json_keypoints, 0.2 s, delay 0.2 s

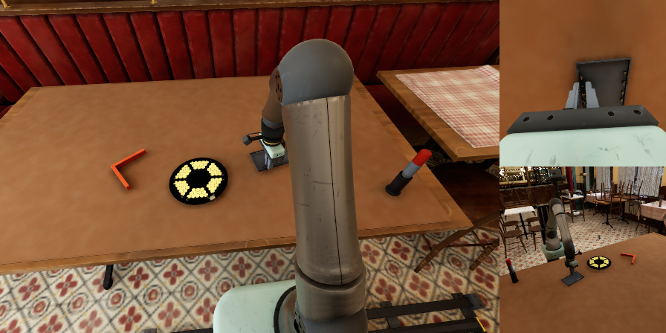R 535 5 19, 0 0 -100, 97 24 0, 11. Base. Camera 9 141 652, 63 -7 -77, -12 -99 0
{"arm": {"points": [534.9, 5.3, 139.1, 520.3, 1.8, 19.0, 550.0, 9.1, 19.1]}, "base": [0.0, 0.0, 0.000]}

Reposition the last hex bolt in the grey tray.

{"arm": {"points": [535.1, 4.2, 148.9, 520.7, 0.9, 28.8, 550.4, 7.7, 28.9]}}
